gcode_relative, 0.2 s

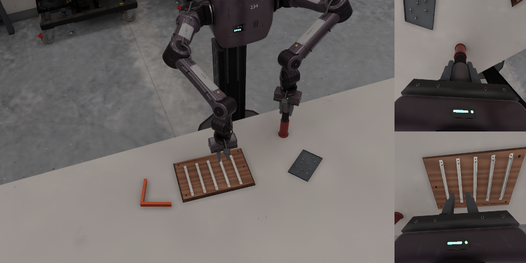R 592 -269 879, 0 0 -100, -5 -100 0, 26. L 465 69 913, 1 0 -100, -64 -76 -1, 32. Base. Camera 1673 -598 2324, -65 14 -75, 28 96 -7

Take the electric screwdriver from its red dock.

T2 G91 G1 X0.4 Y0.7 Z3.1 A0.0 B0.0 C0.0 S0.0
